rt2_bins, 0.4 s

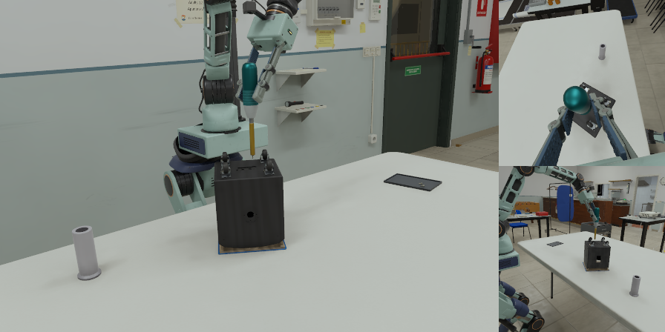R 570 -245 1107, 14 -56 -82, -97 -26 1, 35. Base. Camera 1351 -810 1216, -79 55 -28, 59 81 -5

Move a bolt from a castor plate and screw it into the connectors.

0 130 127 118 128 128 128 209 128 128 128
